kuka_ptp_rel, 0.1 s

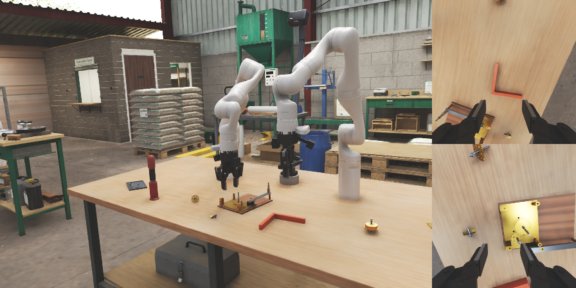R joints 61 44 42 88 -32 60 -115, 479 -22 878, 0 -1 -100, -97 24 -1, 54. L joints -5 23 -21 98 10 60 54, 480 248 971, 0 0 -100, 96 28 0, 60. Camera 1568 829 1297, -75 -63 -18, -64 77 -5

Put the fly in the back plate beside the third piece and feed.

R: PTP_REL {A1 -2.79, A2 1.83, A3 -1.03, A4 -3.78, A5 0.03, A6 1.38, A7 2.47}
R: GRIP(51.7)
